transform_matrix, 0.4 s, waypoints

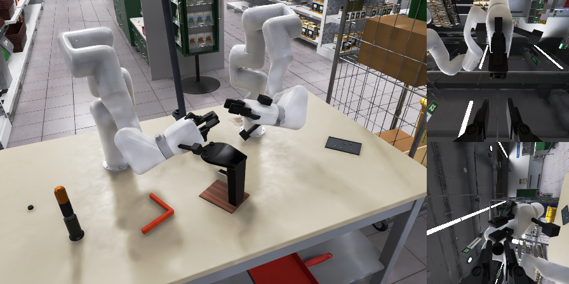R 443 -30 348, 0 93 37, 0 37 -93, 17. L 443 54 378, 0 -92 39, 100 -1 0, 28. Camera 1282 -328 856, -78 29 -55, 36 93 -3
right matrix: 1.000 -0.002 -0.003 0.443 0.004 0.371 0.929 -0.030 0.000 -0.929 0.371 0.348; gripper: 0.017
left matrix: -0.003 1.000 -0.005 0.443 -0.388 -0.006 -0.921 0.054 -0.922 -0.001 0.388 0.378; gripper: 0.028

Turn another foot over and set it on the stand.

right matrix: 1.000 -0.002 -0.004 0.445 0.005 0.378 0.926 -0.012 0.000 -0.926 0.378 0.355; gripper: 0.012
left matrix: -0.003 1.000 -0.005 0.443 -0.388 -0.006 -0.921 0.054 -0.921 -0.001 0.388 0.378
